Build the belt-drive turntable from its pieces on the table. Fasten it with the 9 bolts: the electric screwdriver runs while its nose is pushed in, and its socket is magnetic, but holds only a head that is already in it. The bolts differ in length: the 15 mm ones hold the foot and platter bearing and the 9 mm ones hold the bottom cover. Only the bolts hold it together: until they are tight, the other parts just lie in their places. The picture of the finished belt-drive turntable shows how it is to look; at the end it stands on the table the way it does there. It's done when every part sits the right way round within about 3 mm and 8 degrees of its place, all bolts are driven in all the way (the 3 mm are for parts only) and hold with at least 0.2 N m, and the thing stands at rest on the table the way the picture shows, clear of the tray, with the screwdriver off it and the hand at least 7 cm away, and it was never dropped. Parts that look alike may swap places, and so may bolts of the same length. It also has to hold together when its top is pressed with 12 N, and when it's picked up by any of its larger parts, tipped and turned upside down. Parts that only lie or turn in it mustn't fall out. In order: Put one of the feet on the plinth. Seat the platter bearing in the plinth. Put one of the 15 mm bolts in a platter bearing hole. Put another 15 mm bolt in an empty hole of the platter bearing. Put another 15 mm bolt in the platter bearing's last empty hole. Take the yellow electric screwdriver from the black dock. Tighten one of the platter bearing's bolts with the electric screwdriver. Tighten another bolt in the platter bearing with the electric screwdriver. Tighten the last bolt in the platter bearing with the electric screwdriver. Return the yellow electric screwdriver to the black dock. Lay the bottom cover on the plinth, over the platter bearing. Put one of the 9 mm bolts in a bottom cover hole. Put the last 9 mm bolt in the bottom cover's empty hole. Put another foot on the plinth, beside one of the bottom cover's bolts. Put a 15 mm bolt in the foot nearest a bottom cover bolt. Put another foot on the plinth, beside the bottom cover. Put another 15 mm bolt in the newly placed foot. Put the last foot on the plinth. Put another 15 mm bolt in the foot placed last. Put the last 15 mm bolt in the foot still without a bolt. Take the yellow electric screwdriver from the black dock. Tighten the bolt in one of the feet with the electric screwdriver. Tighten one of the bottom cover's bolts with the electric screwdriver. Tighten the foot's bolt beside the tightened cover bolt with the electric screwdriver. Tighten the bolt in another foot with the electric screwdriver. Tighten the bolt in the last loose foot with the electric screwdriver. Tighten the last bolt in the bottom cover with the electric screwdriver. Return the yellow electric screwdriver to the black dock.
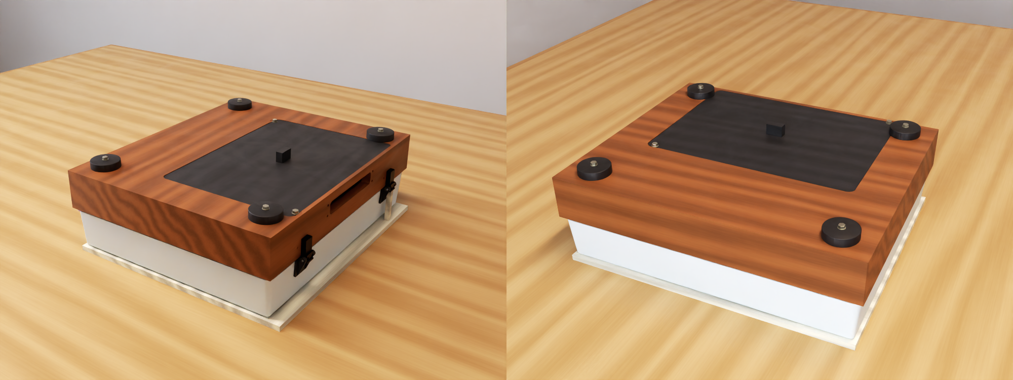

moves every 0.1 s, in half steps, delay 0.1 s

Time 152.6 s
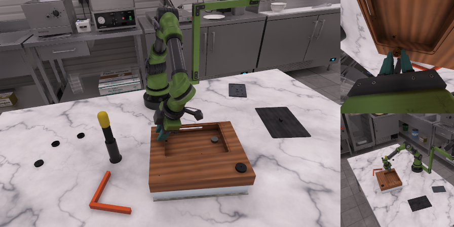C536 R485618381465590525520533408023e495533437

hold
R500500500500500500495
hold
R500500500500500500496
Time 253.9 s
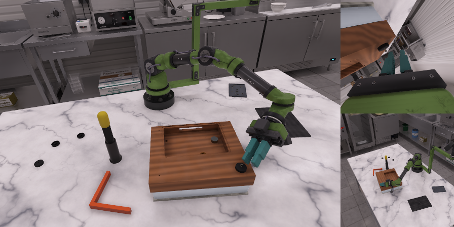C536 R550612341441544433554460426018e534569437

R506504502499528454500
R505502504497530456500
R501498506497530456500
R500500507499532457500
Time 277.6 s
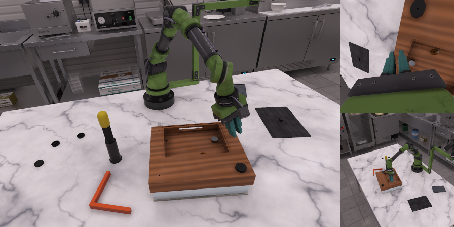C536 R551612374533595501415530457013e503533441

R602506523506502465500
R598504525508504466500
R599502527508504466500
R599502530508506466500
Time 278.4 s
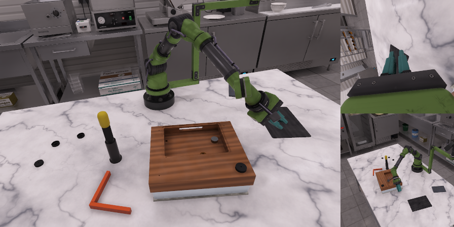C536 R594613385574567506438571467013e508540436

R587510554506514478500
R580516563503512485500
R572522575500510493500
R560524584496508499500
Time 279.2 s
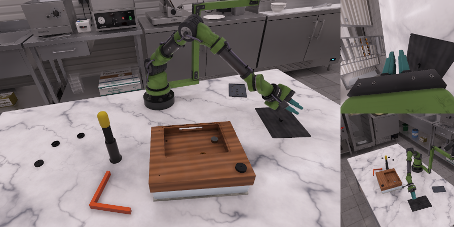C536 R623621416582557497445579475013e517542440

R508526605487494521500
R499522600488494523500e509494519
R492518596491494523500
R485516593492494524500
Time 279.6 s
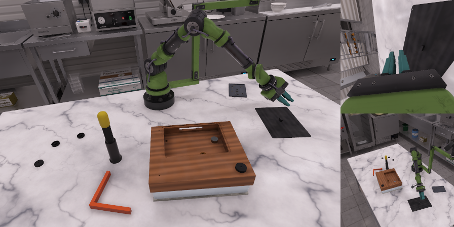C536 R625626438574567494435568466013e521540448

R478514598492492529500
R470512599493494530500
R459510594498498533500
R452504589501502536500
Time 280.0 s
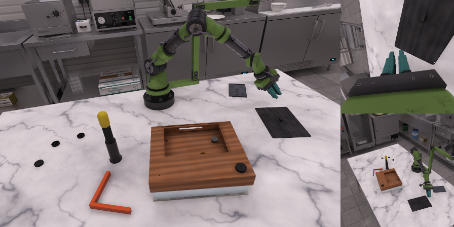C536 R622628456562579493426554460013e523540450

R446498584503504537500
R441496581506504536500
R437496576507504537500
R438498569509504539500e515506511
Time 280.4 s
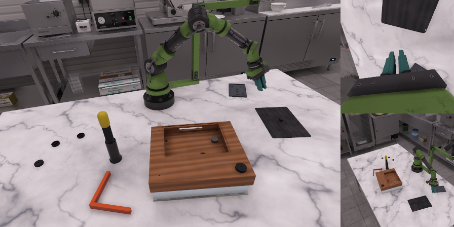C536 R609629477537593494413532462013e524538455

R440500565509504539500
R447512556509504536500e525526496
R457532545508504530500e534544480
R470548528505504521500e535550479
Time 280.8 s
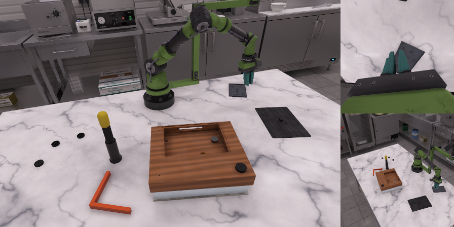C536 R596629491510599499407509465013e528540457

R485556514503504512500
R496552505
R500538500
R501520498
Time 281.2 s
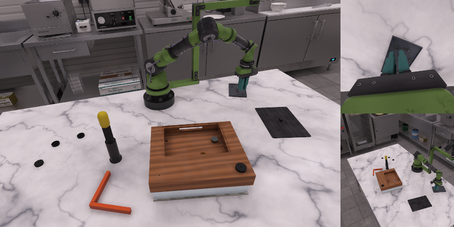C536 R592640495499600502405500467013e534549455

hold
hold
R500500500
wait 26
R500502500
R500508500500502500500
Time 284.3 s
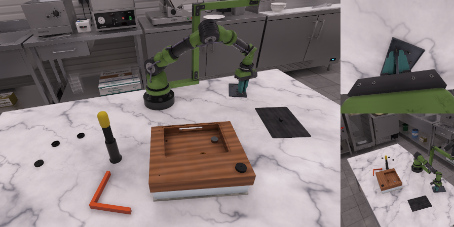C536 R592643494500600502405500467013e535550454

R500510500
R500508500
R500508500
R500508500
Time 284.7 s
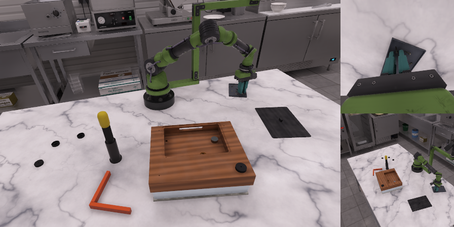C536 R592644495500600502405500468013e536551455

R500506500
R500506500
R500506500
hold
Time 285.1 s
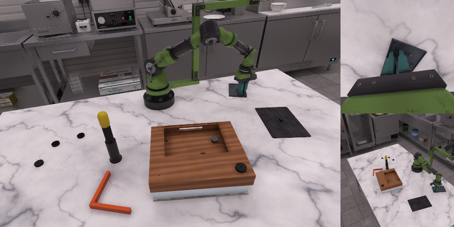C536 R592646494500600502405500468013e536552455

R500502500500500500495
hold
R500502500500500500495
R500502500500500500497
hold
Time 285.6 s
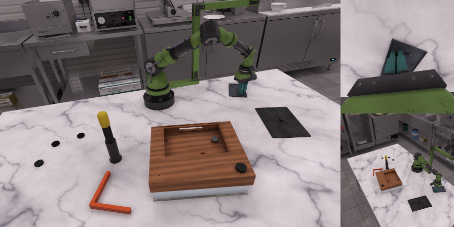C536 R592646494500600502405500468007e536552455

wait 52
R500498500
R501484498
R501470491499496502500
R504468471493486502500
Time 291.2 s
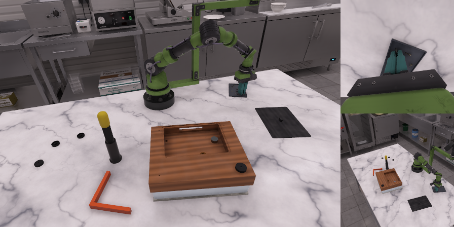C536 R592645494500600502405500468006e536551455

R504474446486476505500
R504480424480466507500
R503484408476458512500e496508482
R503488401475454517500
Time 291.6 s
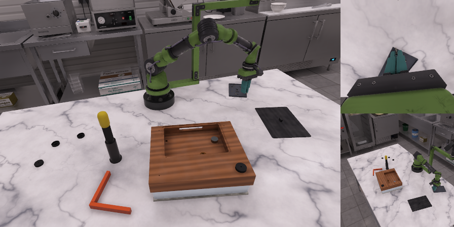C536 R593639484497600492412493453006e534549453

R501490400477454518500
R498488397477456521500
R492486395478458524500
R491484397478460526500e497514480
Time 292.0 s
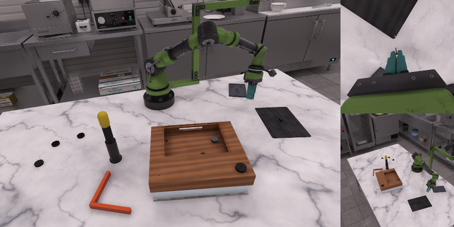C536 R593636463490596473434473430006e533552449

R491484397479460529500
R489482400482462531500
R484482399484464535500
R481482400485466538500e500520480
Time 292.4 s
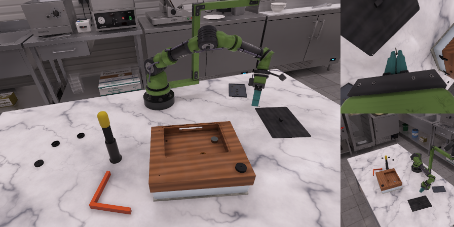C536 R591633441481587455464451420006e533554446

R481480400486468539500
R479480400489470542500
R476478401491472543500
R472480403494476545500e498526479
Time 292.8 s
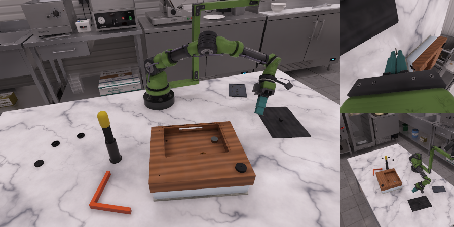C536 R588629422471577443495439421006e533558442

R469478406494478545500
R465480408496482546500
R464478407497484548500
R459478406500486547500e491532471
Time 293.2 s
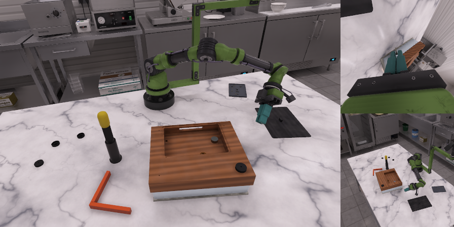C536 R580624399456560433533442426006e532563437

R455476408501488546500
R451478410503492544500
R450476412503494544500
R448472412504496542500
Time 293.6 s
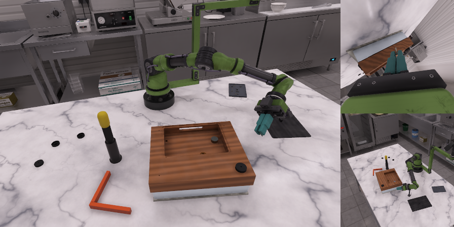C536 R571620379444544430557458429006e530570432

R445468416503498540500e481528471
R443468419505500538500
R442468420506502536500
R444470424504502535500
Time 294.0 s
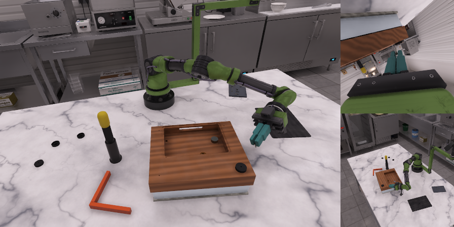C536 R559613361434528430567480429006e527576426

R448478432504502532500
R459494448502502524500
R473512466501500516500
R487520483501500508500
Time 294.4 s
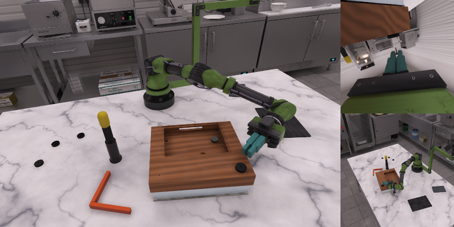C536 R548609347428515432568497427006e524582423

R496520495
R500512500
hold
hold
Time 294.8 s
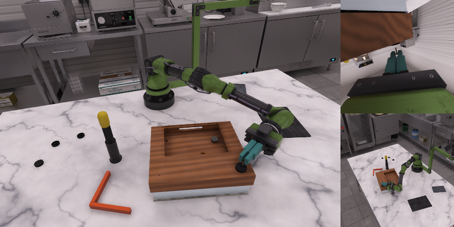C536 R546612345427512433568500427006e524585422

hold
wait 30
R500502500
R498506499502500501500
R497512500
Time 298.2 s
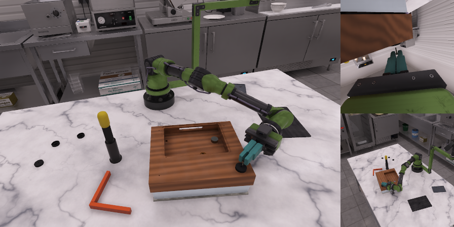C536 R546613345427513433568500427006e524585422

R497510500503500500500
R497506500
R498504499
hold
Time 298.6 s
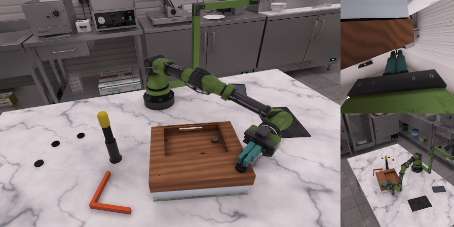C536 R546615345427514433568502427006e524585422

R500502500
hold
hold
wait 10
R500504500
